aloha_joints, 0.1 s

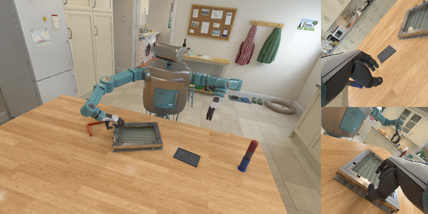R joints 100 45 -97 45 143 -97 -99, 558 -326 834, -16 20 -97, -14 96 23, 24, tips 17 20 107, 16 74 107, 6 43 74. L joints 115 71 -85 119 85 -68 26, 522 270 958, 0 0 -100, -91 42 0, 30, tips 15 -24 124, 24 -70 125, 7 -69 125. Torso joints 171. Base. Camera 1429 -112 1501, -87 5 -48, 1 99 10
[2.015, 1.238, -1.476, 2.079, 1.489, -1.183, 0.450, 0.32, 0.015, -0.024, 0.124, 0.024, -0.070, 0.125, 0.007, -0.069, 0.125, 1.743, 0.784, -1.692, 0.779, 2.501, -1.685, -1.725, 0.25, 0.017, 0.020, 0.107, 0.016, 0.074, 0.107, 0.006, 0.043, 0.074, 0.171, 0.000, 0.000, 0.000]

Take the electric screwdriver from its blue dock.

[2.015, 1.238, -1.476, 2.079, 1.488, -1.183, 0.450, 0.32, 0.015, -0.023, 0.124, 0.024, -0.069, 0.126, 0.007, -0.070, 0.125, 1.784, 0.798, -1.671, 0.804, 2.492, -1.715, -1.675, 0.26, 0.016, 0.019, 0.107, 0.016, 0.075, 0.107, 0.006, 0.044, 0.075, 0.171, 0.000, 0.000, 0.000]
